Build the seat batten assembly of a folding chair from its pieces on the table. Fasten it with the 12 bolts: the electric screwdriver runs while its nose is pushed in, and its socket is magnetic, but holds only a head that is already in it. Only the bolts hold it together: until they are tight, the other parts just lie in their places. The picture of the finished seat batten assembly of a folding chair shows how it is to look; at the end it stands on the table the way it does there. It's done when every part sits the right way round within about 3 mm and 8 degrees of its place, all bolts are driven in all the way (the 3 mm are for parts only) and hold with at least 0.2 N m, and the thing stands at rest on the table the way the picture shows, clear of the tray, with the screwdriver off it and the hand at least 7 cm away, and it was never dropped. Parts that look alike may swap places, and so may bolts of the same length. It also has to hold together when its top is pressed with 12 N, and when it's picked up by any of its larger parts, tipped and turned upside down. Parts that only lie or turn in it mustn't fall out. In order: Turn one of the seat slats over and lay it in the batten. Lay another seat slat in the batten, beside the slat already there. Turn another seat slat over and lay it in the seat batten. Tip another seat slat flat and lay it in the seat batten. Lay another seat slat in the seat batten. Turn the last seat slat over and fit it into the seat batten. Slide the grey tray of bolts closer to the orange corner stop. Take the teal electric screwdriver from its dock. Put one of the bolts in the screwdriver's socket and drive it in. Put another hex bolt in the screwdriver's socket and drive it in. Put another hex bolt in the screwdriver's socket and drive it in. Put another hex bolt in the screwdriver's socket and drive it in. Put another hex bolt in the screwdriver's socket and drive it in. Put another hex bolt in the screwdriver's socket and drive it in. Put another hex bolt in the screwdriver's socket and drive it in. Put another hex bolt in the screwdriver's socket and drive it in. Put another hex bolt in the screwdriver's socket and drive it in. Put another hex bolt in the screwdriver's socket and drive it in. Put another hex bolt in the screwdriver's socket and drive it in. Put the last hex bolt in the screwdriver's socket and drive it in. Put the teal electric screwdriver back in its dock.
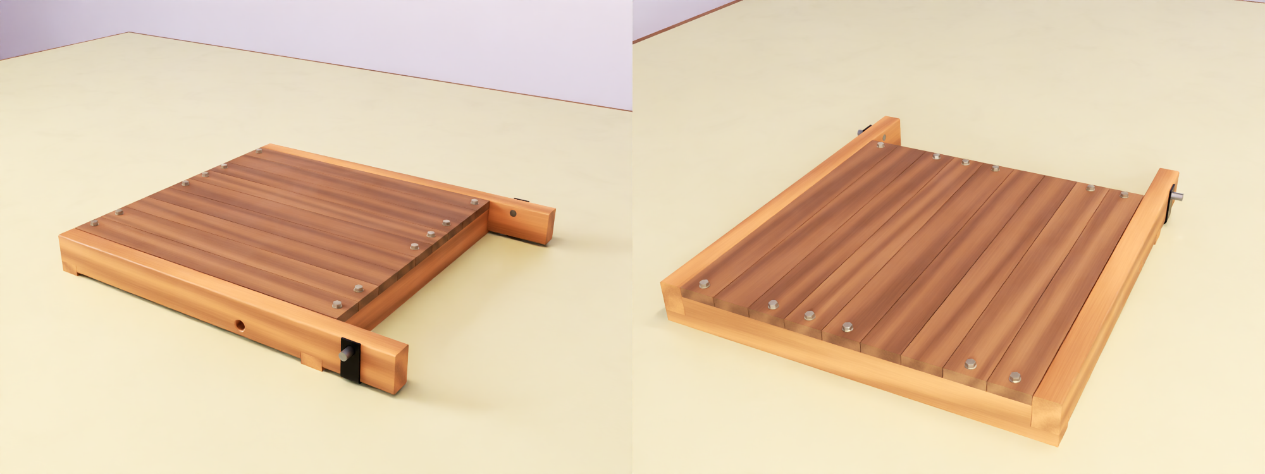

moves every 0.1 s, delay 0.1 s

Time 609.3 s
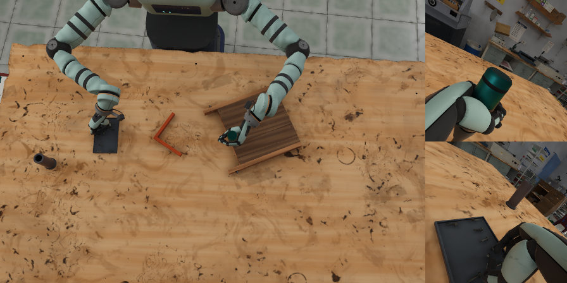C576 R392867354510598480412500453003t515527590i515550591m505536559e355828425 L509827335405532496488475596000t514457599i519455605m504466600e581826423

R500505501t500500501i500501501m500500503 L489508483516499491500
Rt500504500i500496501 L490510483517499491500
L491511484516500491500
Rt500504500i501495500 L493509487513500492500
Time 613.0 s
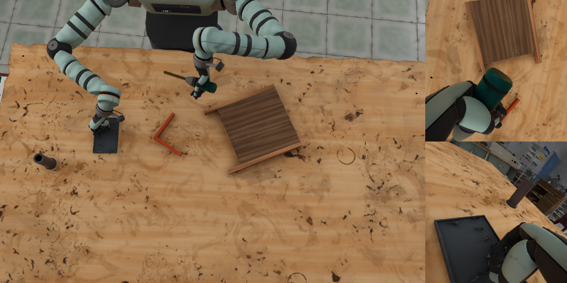C576 R392867354511598481412500453000t515532590i516543592m505537558e355827425 L487798367454540421470409472000t514457599i520456604m504466600e562788410

hold
hold
Lt508485492m500501500
hold
Lm500501499
hold
hold
Lt508485491
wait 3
L500499501
R500496501 L498501498501500500500
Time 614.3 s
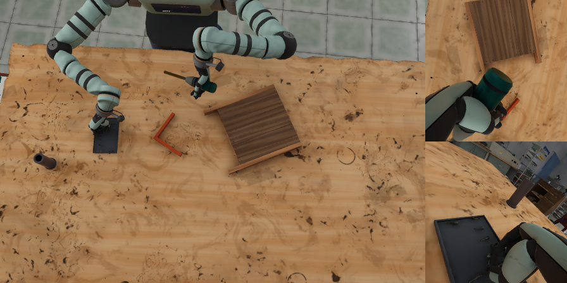C576 R392867354511598481412500453000t515532590i516543592m505537558e355827425 L487798367454540421470409472000t514457599i520456604m504466599e562789410

R501494501 L496504493
R501491501 L492510486
R501486501 L488516479
R503481502499499499500 L484522472
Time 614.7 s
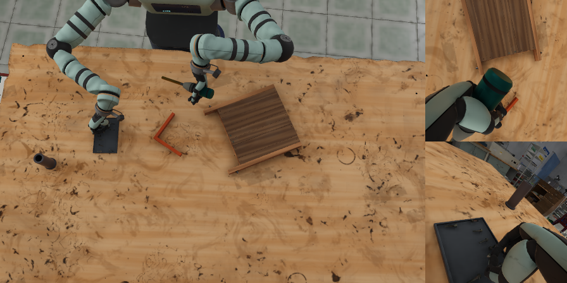C576 R392863354511598481412500453000t515532590i516543592m505537558e355826425 L483803360454540421470409471000t514457599i520456604m504466599e558791407

R505478502498497497500 L481527466
R508478502497494495500 L479527465
R511481503496491494500 L479527466
R514485504495489492500e494507505 L480527466
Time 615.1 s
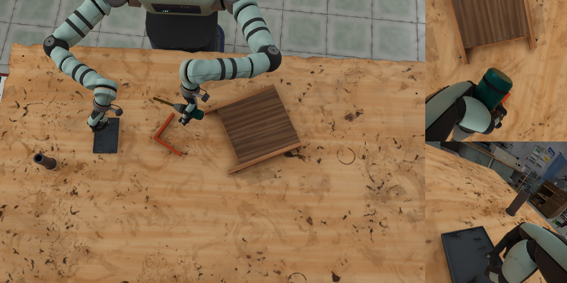C576 R396855354519596477416504446000t515532590i516543592m505537558e353823426 L474816344454541421470409470000t514457599i520456604m504466599e547799401

R516488504495487490500 L481527466
R517489504494487489500 L483525470
R517488503494487489500 L486518476
R518489504494486490500 L490512484
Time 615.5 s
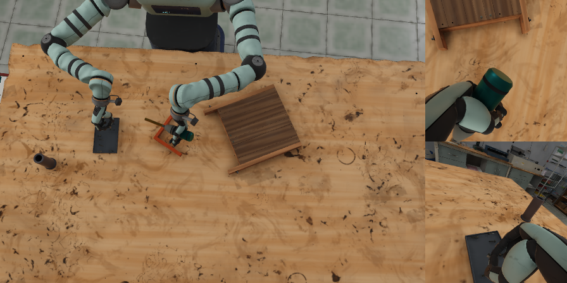C576 R404851355538589475430510430000t515532590i516543592m505537558e350826430 L466828330454541421470409470000t514457599i520456604m504466599e536806397

R518489504494486490500 L495507491
R518490504494487489500 L499502496
R518491504494487489500 L500499500
R516492503494488491500
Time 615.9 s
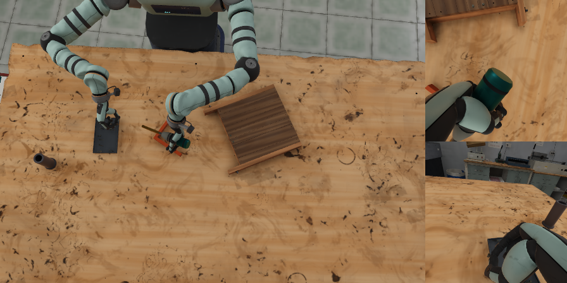C576 R412846356556579477448513416000t515532590i516543592m505537558e347830434 L464831327454540421470409471000t514457599i520456604m504466599e533807396

R513493502495490493500 Lt509485491
R509494502497493495500
R506495502498496496500
R504496502
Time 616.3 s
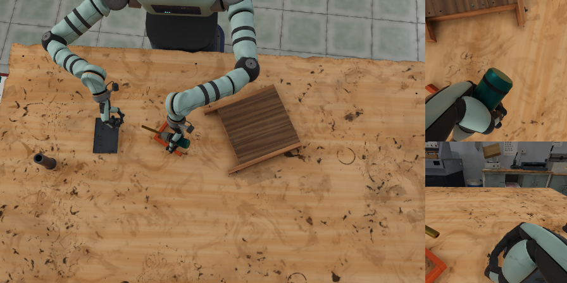C576 R416844357565573480459512410000t515532590i516543592m505537558e347833436 L464831327454540421470409471000t514457599i520456604m504466599e533807396

hold
hold
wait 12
Re498489500
Re494477501
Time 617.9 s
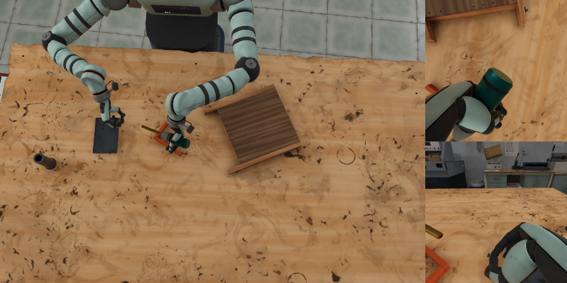C576 R417844357566573480459512410000t515532590i516543592m505537558e346831436 L464831327454540421470409471000t514457599i520456604m504466599e533807396

Re494474500
Re497480500 Lm500500501
hold
hold
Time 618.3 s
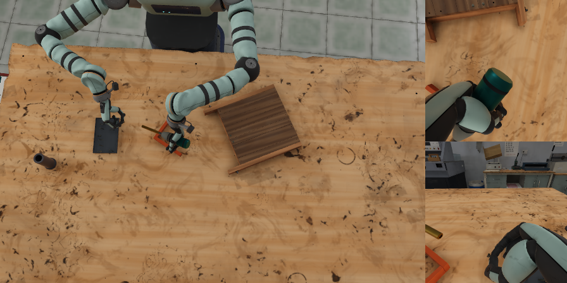C576 R417844356566573479459512410000t515532590i516543592m505537558e344821437 L464830327454540421470409471000t514457599i520456604m504466600e533807397

Lm500501499
hold
hold
hold
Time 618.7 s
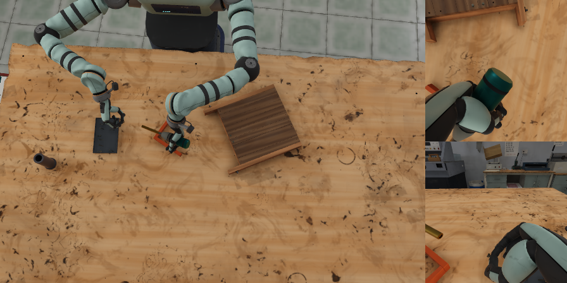C576 R417844357566573480459512410000t515532590i516543592m505537558e344822437 L464831327454540421470409471000t514457599i520456604m504466600e533807397

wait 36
Rt500502500
hold
R502498501499500501500i501498498
R505497500497501502500
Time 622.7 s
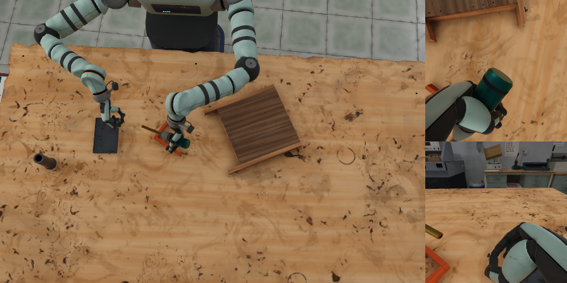C576 R417844357565573480459512410000t515532591i516543592m505537558e345822437 L464831327454540421470409471000t514457599i520456604m504466600e533807397

R509496499494502503500
R515495499490504504500
R518493498488505505500i500498499
R519492498487505506500 Lt510485491
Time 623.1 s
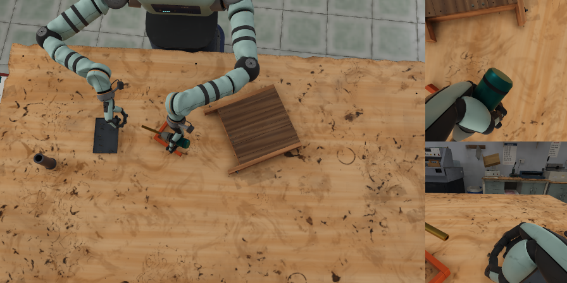C576 R421843355560573469455499411000t515532591i517542591m505537558e348825433 L464831327454540421470409471000t514457599i520456604m504466600e533807397

R519493498486505506500t500502499
R519494498487505506500
R516494498489505505500
R511495499492504504500e512507489
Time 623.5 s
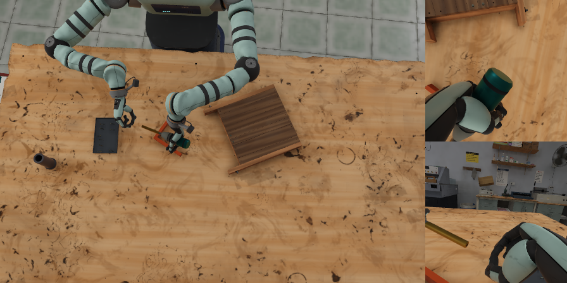C576 R428841353550571451449478417000t515533590i517542591m505537558e355831426 L464831327454540421470409471000t515457599i520456604m504466600e533807397

R507496501495502502500
R504497501
hold
hold
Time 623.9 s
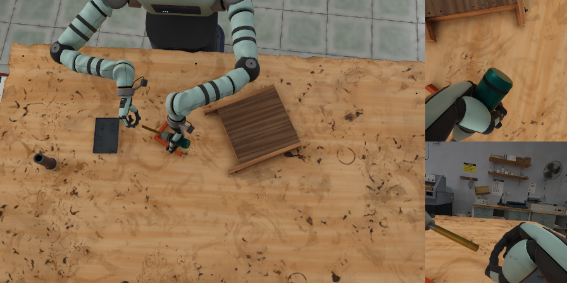C576 R431840352547569445447472420000t515533590i517542591m505537558e357832425 L464830327454540421470409471000t515457599i520456604m504466600e533807397

hold
hold
hold
hold
hold
hold
hold
hold
hold
hold
hold
hold
hold
hold
hold
hold
hold
hold
hold
hold
hold
hold
hold
hold
hold
hold
Lt509484491
hold
hold
hold
hold
hold
hold
hold
hold
hold
hold
Lt510484490
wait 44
R499499502 L502496504
R496500503 L505492508
R494502504501501501500 L508487515500499500500
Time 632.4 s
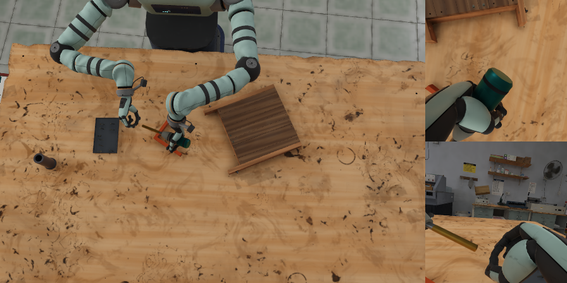C576 R430841352547569445447472420000t515533590i517542591m505537558e356832426 L465829328454540421470409471000t515457599i520456604m504466600e534807397

R493504504504501502500 L512481523
R495507503507502503500t500501499 L516476529
R497511501509504505500t500499499i499503500m500500502 L519472534
R500514498511505506500t500496500i499507501m500500504 L521470537501499500500
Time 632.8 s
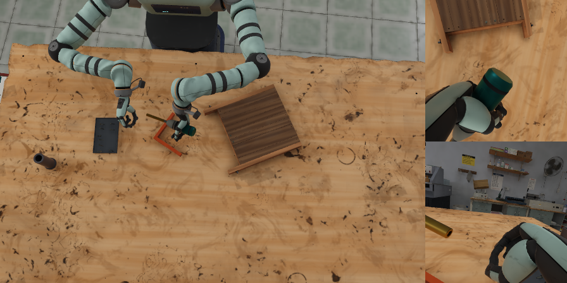C576 R427845353542576450446477419000t514533590i516542591m505536558e356831425 L471820340455539420471409472000t515457599i520456604m504466600e545801399

R504514495513506506500t500495501i498508501m500500504 L521469537
R506513494514506507500t500496501i499506501m500500502 L520468537
R506513494514506507500t500498500m500500501 L520467537501499499500e519485511
R506512494514506507500i500501500e524495481 L521467538
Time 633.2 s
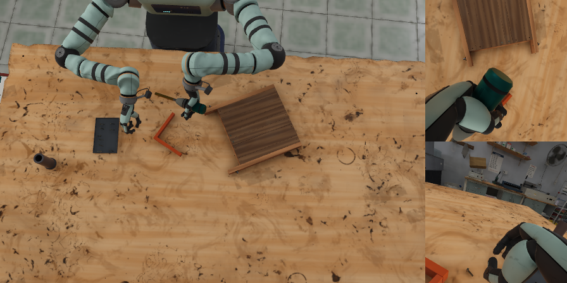C576 R428852351530588464440489421002t514529591i515550592m505536562e364831418 L481807356456539419471409472000t515457599i520456604m504466600e555794405

R506513495514506507500 L520468538501499500500
R506510496512505506500 L519466539
R505510497510504505500 L520468539
R503507498508503504500 L519470535501499499500
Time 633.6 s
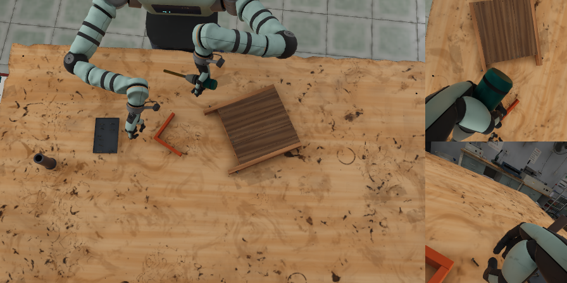C576 R431859349520596481435498424002t514528590i515550592m505536562e374829411 L490794373457539419472408471000t515457599i520456604m504466600e564785412

R501504498505502503500 L515475529
R501501499 L510481522
L506487515
R500498502500500500500 L503492509
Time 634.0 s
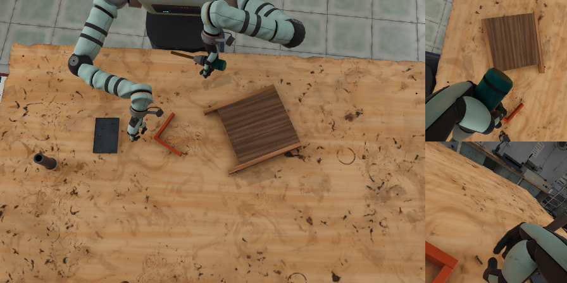C576 R431860348517597485434500425002t514528590i515550592m505536562e376828410 L495786382458539418472409471000t515456599i520456604m504466600e568780418

hold
hold
hold
hold
hold
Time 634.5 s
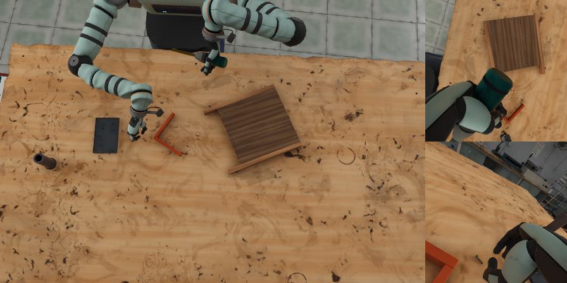C576 R431860349517597485434500425002t514528590i515550592m505536562e376828410 L496785383458540419471409471000t515456599i520456604m504466600e568780418

hold
hold
L499498502500500500500
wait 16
R500499501
R502505498500497500500
R504510496500493500500
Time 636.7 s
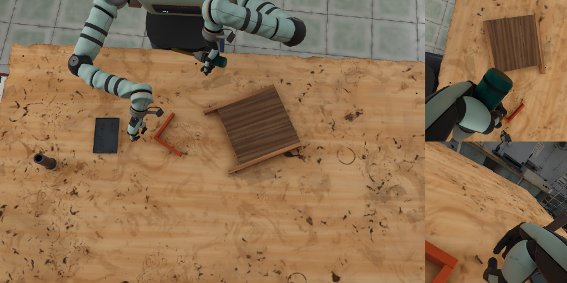C576 R431861348517597485434500425002t514528590i515550592m505536562e377829410 L495785383458539418471409471000t515456599i520456604m504466600e568780418

R504513496500492500500
R503514497500493500500
R502511499
R501506500
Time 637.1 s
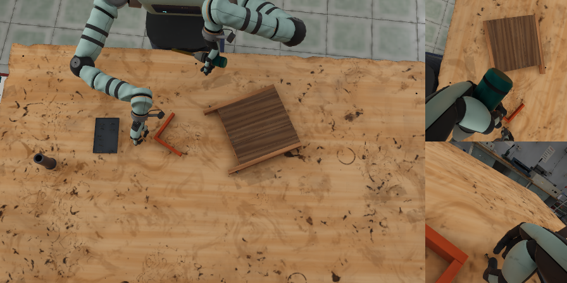C576 R433867346518598488442500418002t514528590i515550592m505536562e377833411 L495785383458539418471409471000t515456599i520456604m504466600e568780418

R500504501
R499502501
hold
L500498501
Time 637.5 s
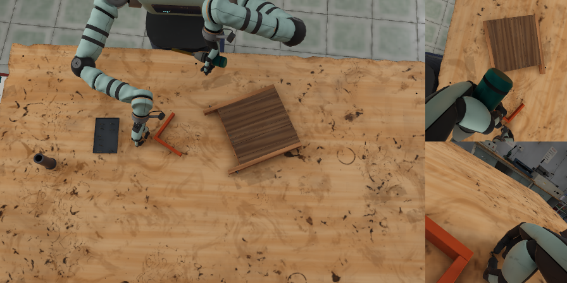C576 R433869346518597487442500418002t515528590i515550591m505536562e377834411 L495785383458539418471409471000t515456599i520456604m504466600e568780418

R499500501500499500500t500502500i500498500
Rt500505500i500495500
hold
Ri501496501
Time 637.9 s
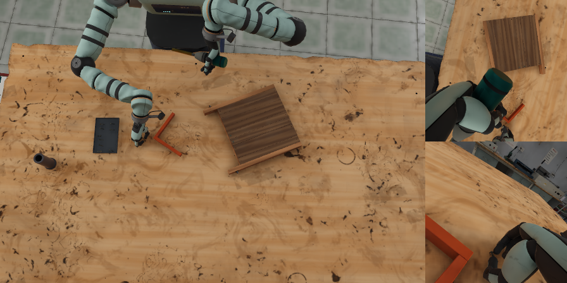C576 R433869346518598487443500418000t515532590i516547591m505536562e377834411 L496785383458539418471409471000t515456599i520456604m504466600e568780418

Rt500503501i501496501
Ri500496500 Lm500501499
Rt500499499i500499499
R501499501t500499499m500500498
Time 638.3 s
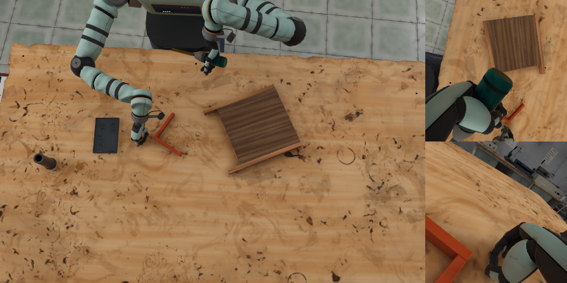C576 R433869346518597487443500418000t515534591i516544592m505536562e377834411 L496785383458539418471409471000t515457599i520456604m504466599e568780418

hold
R500498502t500501500m500500497
Lm500500501
R500496502
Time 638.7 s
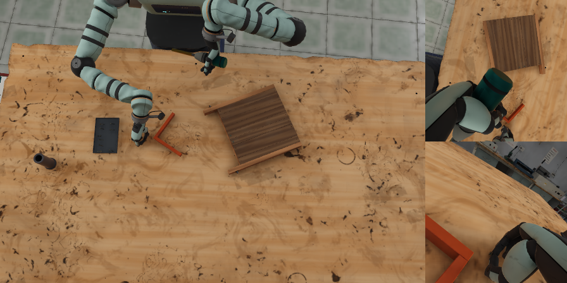C576 R433869346518598488443500418000t515533590i516544591m505536560e377834411 L496785383458539418471409471000t515456599i520456604m504466599e568780418

R500495501m500500499
R500495501i500499500 Lm500501499
R500495501
hold
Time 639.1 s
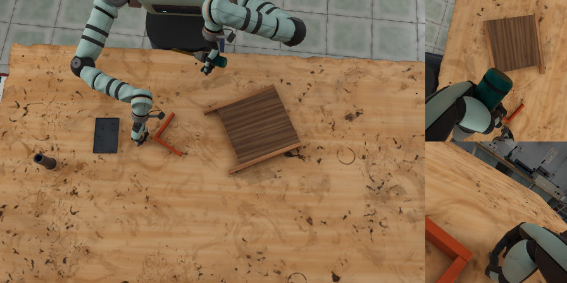C576 R433868346518598487443500418000t515533590i516544591m505537558e377833411 L496785383458539418471409471000t515456599i520456604m504466600e568780418

R499497501
hold
R500498502
hold
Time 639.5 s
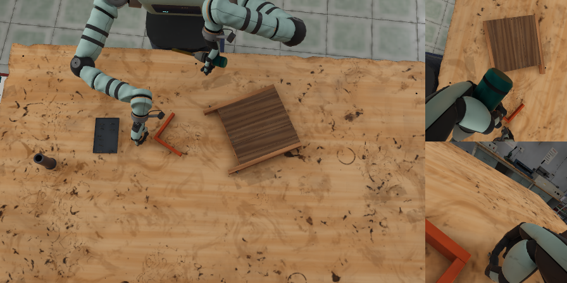C576 R433867346518598487443500418000t515533590i516544591m505536558e377833411 L496785383458539418471409471000t515456599i520456604m504466599e568780418

hold
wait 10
R500497501 L499499498
R499495501 L497502492
R499491501 L494506481
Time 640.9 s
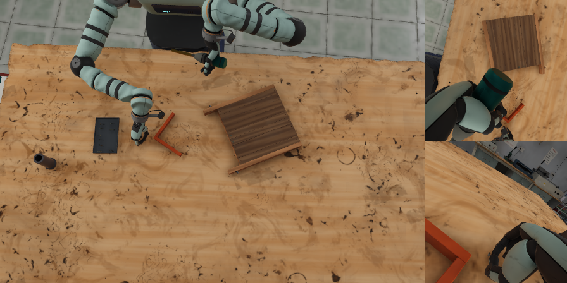C576 R433867346518598487443500418000t515533590i516544591m505536558e377833411 L495786381458539418471409471000t515456599i520456604m504466599e567780417

R500485501 L491509470
R498480502499500498500 L488512462
R495477504498499496500 L485515456
R491477507498498493500 L484516454
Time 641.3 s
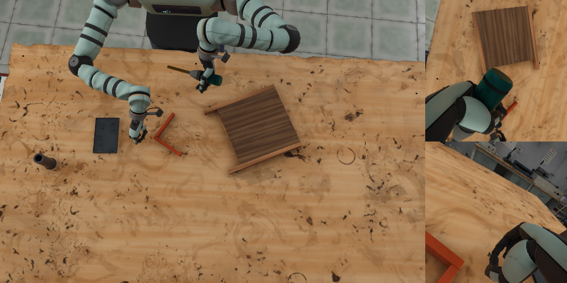C576 R432859346521597486444500417000t515533590i516544591m505536558e374830411 L490792364458540419471409470000t515456599i520456604m504466599e561784411

R486479510497497489500 L484518455
R482481512496496486500 L484521456
R480483513496495484500 L483524457
R479485513496495484500 L482527460
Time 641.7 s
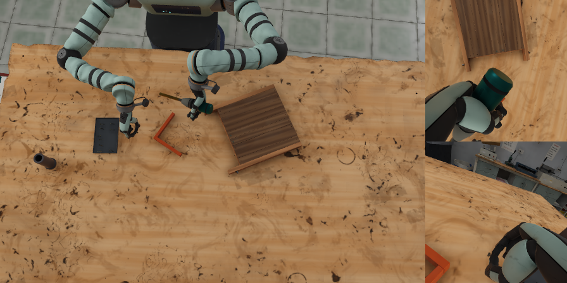C576 R426851351541590483449506414000t515533590i516544591m505536558e361830420 L482803343458540419471409470000t515456599i520456604m504466599e551791404

R480485512496495484500 L481529463e471524484
R482486511496496485500t501501500 L479531469
R485488510496497487500 L477535477
R490490508497497490500t500501500i500499500 L477533486
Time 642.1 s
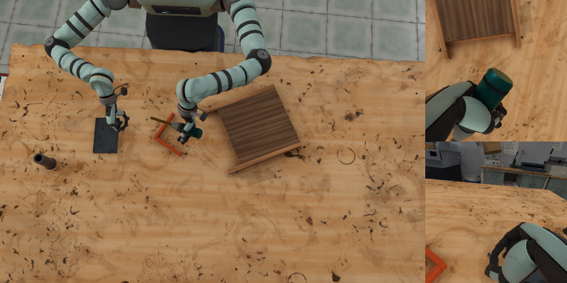C576 R418846355561577480457511411000t515533590i516544591m505536558e349831432 L472818329458540419471409470000t515456599i520456604m504466599e539800398

R494493506498498494500 L480530493
R497495503499499497500 L484523498
Ri500498499 L490515501
L495508501
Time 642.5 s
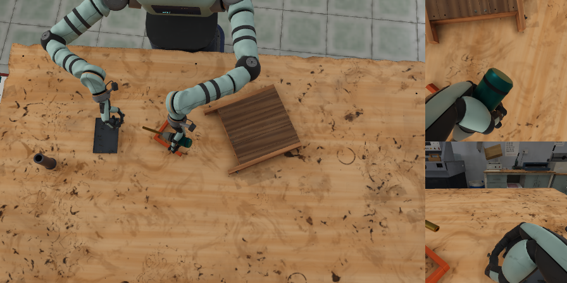C576 R416844356566573480459512409000t515533590i516544591m505536558e347832436 L465830326458540419471409471000t515456599i520456604m504466599e533806396

Rt500502499 L499502502
hold
hold
hold
